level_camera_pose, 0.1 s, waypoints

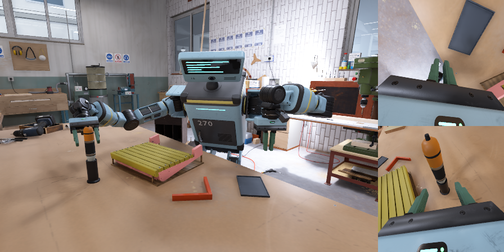R -411 249 837, 43 56 -71, -86 0 -52, 66. L 312 268 808, 0 100 -1, -100 0 3, 11. Base. Camera 1153, 0 22 98, 100 0 0
R397562459543556429414500448066 L578567452500600499400500503011 B500500500

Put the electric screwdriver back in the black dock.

done
